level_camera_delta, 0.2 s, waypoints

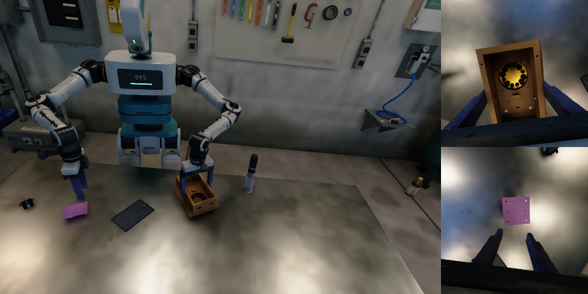R -483 743 716, 0 100 0, -24 0 97, 56. L -37 790 813, 0 100 0, -88 0 -48, 114. Base. Camera 855, 5 56 83, 100 -9 0

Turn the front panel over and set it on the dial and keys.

R500500500 L501499499500499500514 B500500500
